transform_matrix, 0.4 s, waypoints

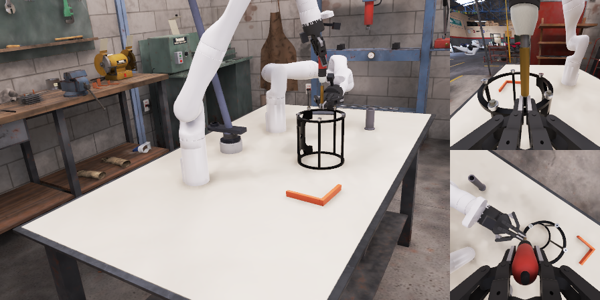R 380 100 385, 22 15 -96, 56 -83 0, 31. L 379 122 203, 4 -99 -14, -100 -4 0, 4. Camera 917 -1345 588, -54 77 -34, 83 55 -8
right matrix: 0.799 0.559 0.223 0.380 0.538 -0.829 0.151 0.100 0.269 -0.001 -0.963 0.385; gripper: 0.031
left matrix: 0.009 -0.999 0.036 0.379 -0.137 -0.037 -0.990 0.122 0.991 0.004 -0.137 0.203; gripper: 0.004

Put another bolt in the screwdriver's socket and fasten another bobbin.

right matrix: 0.794 0.565 0.226 0.381 0.545 -0.825 0.149 0.099 0.271 0.005 -0.963 0.385; gripper: 0.001
left matrix: 0.003 -0.999 0.036 0.379 -0.151 -0.036 -0.988 0.122 0.989 -0.003 -0.151 0.201; gripper: 0.019
